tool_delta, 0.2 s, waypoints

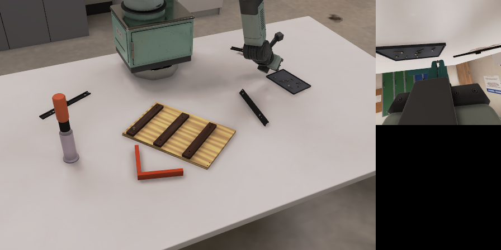R 354 830 1403, 48 64 60, -78 0 62, 6. Camera 884, 1 63 78, 100 -2 0

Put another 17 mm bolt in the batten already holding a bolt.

R511518458504513504494
